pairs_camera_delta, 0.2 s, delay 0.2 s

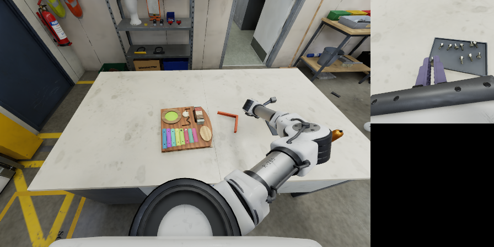R 498 -60 835, 75 11 65, 41 69 -60, 8. Base. Head 0 52. Camera 682, 0 -62 -79

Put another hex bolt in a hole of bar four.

position x=-98 y=+7 z=-13 rotation rx=-11.4 ry=-12.2 rz=-2.6 grip=-3 | base forward=+0 left=+0 turn_left=+0.0 | head pan=-0.1 tilt=+0.0
